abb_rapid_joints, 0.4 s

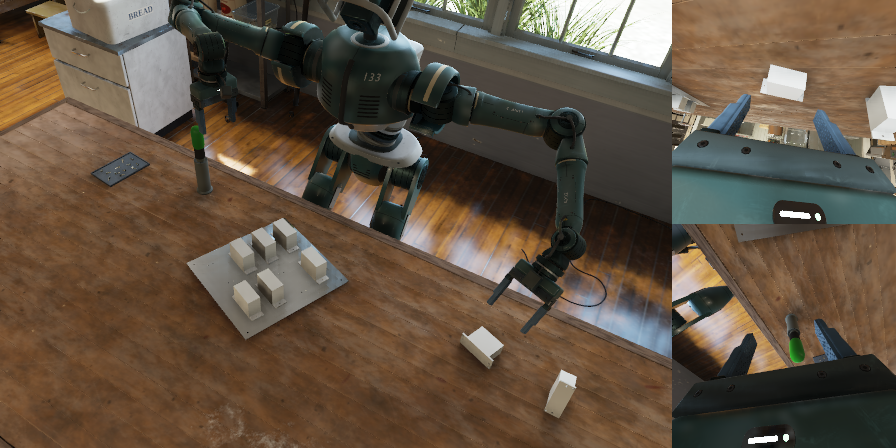R joints 124 61 -104 119 -68 96 -18, 370 -251 283, 1 0 -100, 96 -26 1, 82. L joints 78 103 -104 84 -35 39 105, 383 593 89, 65 -27 -71, 38 93 0, 89. Torso joints 343. Base. Camera 1293 604 1091, -65 -34 -68, -51 86 5
T_ROB_R: MoveAbsJ [124.4,60.7,-103.9,118.6,-68.0,96.4,-17.8], vmax, fine, tool0;
T_ROB_R: g_MoveTo 81.6;
T_ROB_L: MoveAbsJ [77.6,103.0,-103.9,84.2,-35.1,39.2,105.5], vmax, fine, tool0;
T_ROB_L: g_MoveTo 88.6;
Set_torso [343.1];
Set_base [0.0,0.0,0.0];

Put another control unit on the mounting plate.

T_ROB_R: MoveAbsJ [124.3,60.6,-103.9,118.5,-68.1,96.4,-17.7], vmax, fine, tool0;
T_ROB_L: MoveAbsJ [77.7,102.3,-104.9,83.6,-34.1,38.5,104.4], vmax, fine, tool0;
Set_base [0.0,-0.1,0.0];
